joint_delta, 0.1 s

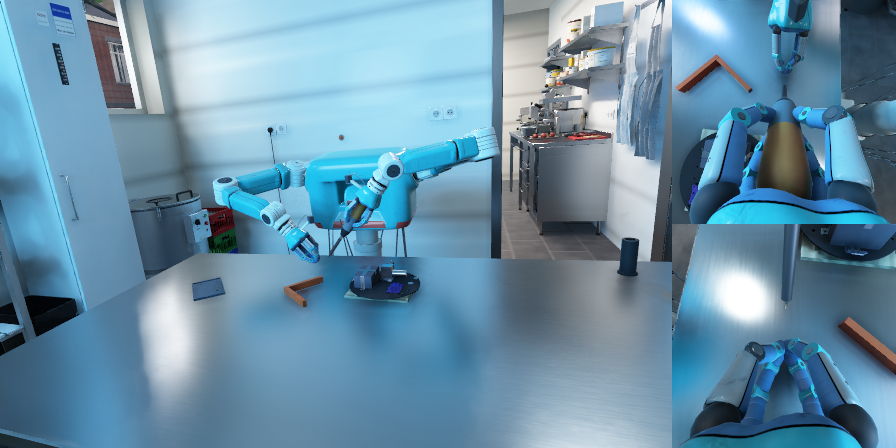R joints 76 57 -80 112 -79 39 -78, 426 -68 46, 0 66 -75, 75 -50 -44, 0, tips 0 -4 123, 5 0 123, 0 6 124, -7 0 124. L joints 98 65 -83 114 -60 47 -69, 426 76 179, 1 -62 -78, -64 -60 48, 27, tips 0 22 122, 19 0 122, 0 -18 122, -19 0 122. Torso joints 326. Base. Camera 1597 447 483, -91 -33 -24, -32 94 -9

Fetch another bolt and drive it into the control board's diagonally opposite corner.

R513521488497537504494500t500498498i500500497m500498496r502500496 L519513492489524516490485t501474484i458493462m501541463r540491467 B500500500
